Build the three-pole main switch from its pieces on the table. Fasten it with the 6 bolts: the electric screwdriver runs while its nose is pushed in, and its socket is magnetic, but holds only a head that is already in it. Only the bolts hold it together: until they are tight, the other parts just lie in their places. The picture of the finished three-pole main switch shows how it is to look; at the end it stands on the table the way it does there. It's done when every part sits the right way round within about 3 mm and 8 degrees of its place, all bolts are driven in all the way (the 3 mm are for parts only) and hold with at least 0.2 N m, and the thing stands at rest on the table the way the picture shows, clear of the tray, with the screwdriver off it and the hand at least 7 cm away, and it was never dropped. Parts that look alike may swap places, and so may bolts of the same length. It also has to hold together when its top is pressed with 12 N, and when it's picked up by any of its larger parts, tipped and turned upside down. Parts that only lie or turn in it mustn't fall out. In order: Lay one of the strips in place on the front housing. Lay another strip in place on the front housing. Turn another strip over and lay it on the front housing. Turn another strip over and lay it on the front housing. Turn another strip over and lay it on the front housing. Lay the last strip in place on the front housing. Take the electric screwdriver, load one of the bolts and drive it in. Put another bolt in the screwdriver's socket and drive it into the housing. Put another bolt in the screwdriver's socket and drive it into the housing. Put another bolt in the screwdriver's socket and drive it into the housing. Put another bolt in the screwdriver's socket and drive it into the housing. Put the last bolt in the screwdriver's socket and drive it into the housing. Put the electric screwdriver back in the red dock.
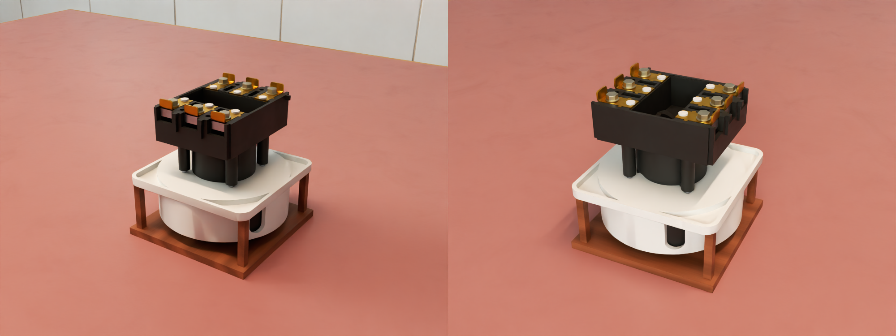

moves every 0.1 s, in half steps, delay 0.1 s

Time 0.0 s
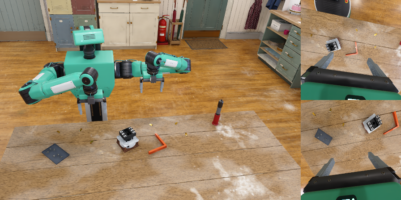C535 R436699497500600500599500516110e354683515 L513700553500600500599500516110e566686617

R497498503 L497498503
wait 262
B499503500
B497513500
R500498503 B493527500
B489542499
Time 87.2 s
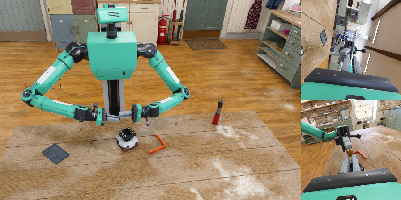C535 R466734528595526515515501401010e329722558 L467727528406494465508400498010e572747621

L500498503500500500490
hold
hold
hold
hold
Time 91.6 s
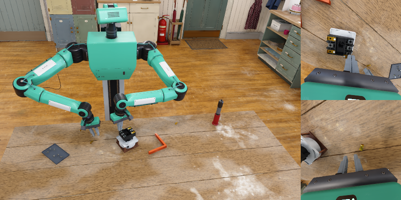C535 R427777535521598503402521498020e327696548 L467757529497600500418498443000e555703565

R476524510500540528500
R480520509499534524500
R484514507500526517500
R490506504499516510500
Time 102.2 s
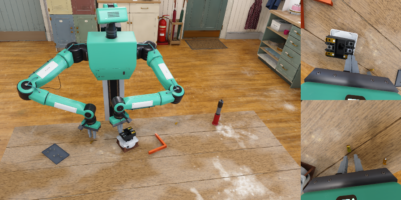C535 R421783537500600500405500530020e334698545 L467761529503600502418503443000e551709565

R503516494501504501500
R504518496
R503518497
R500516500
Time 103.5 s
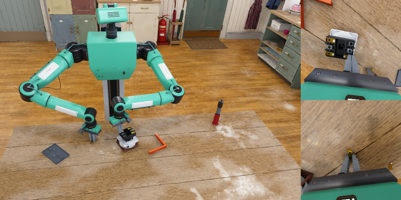C535 R422789536500600500405500532011e335701544 L467761529503600502418503443000e551709565

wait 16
L501500501
L500500500
L499500499500500500514
L497500500500500500508
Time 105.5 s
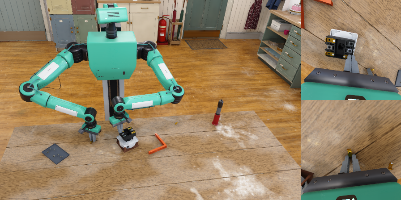C535 R422789536500600500405500532010e335701544 L467761529503600502418503443000e551709565

R500500503 L499496501
R500488503 L500484503499500501500
R500474503 L501472501497500506504
R506452500500492494500 L503456503494502517500
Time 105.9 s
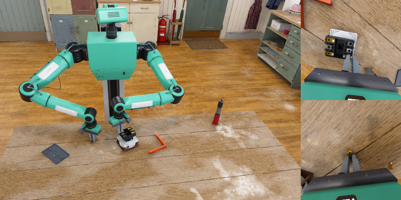C535 R422789536500600500405500532010e335701544 L467760528502600502418503443006e551709565

R513436499500482489500 L504446504489504531500
R524432496500464477500 L510446507480506548500
R531438494500450469500 L513450507473508561500
R535442493497442463500e466476517 L514454508471508567500
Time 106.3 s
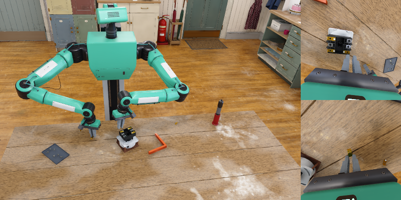C535 R424777535509600501402508519010e331696546 L468751529481598494418481446010e562709572

R535442493493440459500 L513454510471508569500
R535442493487442459500 L514454511468508569500
R537444491483444458500 L516454513466508571500
R537442491480446458500 L516452513465506572500
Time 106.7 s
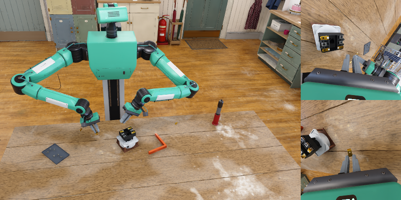C535 R431765533535594505409535477010e324692550 L470741530437574478437434460010e581717595

R534442491476448456500 L517450511466504571500
R535440493471448455500 L520454511466502568500
R535442493469450455500 L518462510466500562500
R535440490466454455500 L506476503472500551500
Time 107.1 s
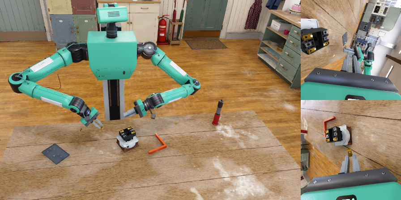C535 R439753531560580509440552439010e319693554 L474731533409528468477404482010e587727618

R534440491463458455500 L491484494480500540500
R532442490459462454500 L480490492489500523500
R531444491456464451500 L479496496496498510500
R532450493452466449500 L487498499
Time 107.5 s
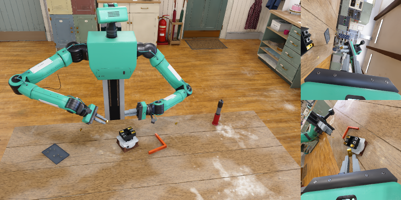C535 R446740529579560512480544413010e317699557 L473727532406497466505400496010e576744627

R534460494450470451500
R541476498457478458500
R548492503466486466500
R552502507477492477500
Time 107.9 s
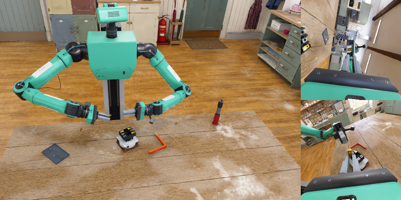C535 R454732527593535515510514401010e320713561 L472727532406495465506400497010e575745627

R548508508487496487500e537532486 L499498501
R538508507493498496500
R527508507
R516502504 L500498503
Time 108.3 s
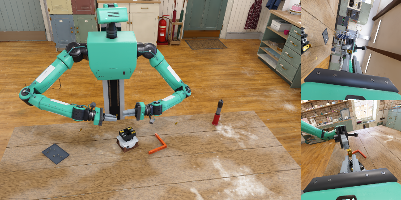C535 R464734528595526515515501401010e327720559 L472727532406495465506400497010e575745626

hold
hold
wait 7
L499498501
L493498496
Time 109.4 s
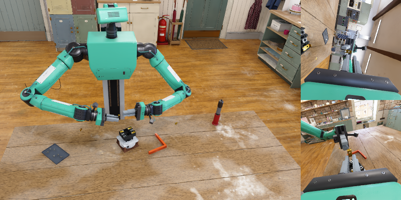C535 R466734528595526515515501401010e328720558 L472727532406495465506400497010e575745627

L486498492497500500500
L483498489
L483498489497500500500
L483498492497500500500
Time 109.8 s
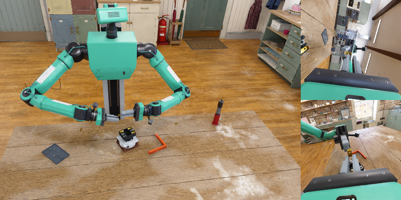C535 R466734528595526515515501401010e328720558 L469727530406495466506400498010e574746624

L483498494
L490500496
hold
L500498503
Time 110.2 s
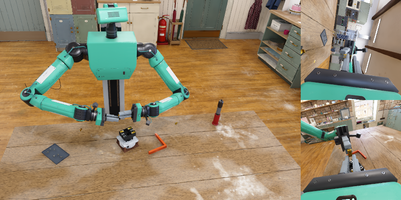C535 R466734528595526515515501401010e328720558 L466727528406494466506400499010e571747621

hold
hold
L499498501500500500490
hold
